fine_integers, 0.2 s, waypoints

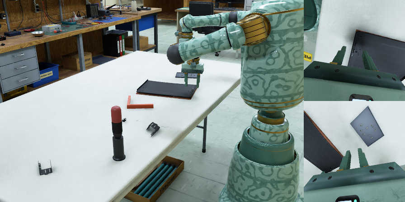R 559 -211 143, 0 0 -100, -10 -100 0, 23. L 416 20 64, 1 0 -100, 97 23 1, 51. Base. Camera -249 1512 648, 48 -79 -38, -86 -52 -2
55942,-21090,14268,-31367,1524,2,2274,41567,1969,6382,19483,24594,79,5051,0,0,0

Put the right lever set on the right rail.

55936,-21092,14267,-31367,1522,1,2274,41527,1943,7503,19484,24632,95,5806,-14,5,0
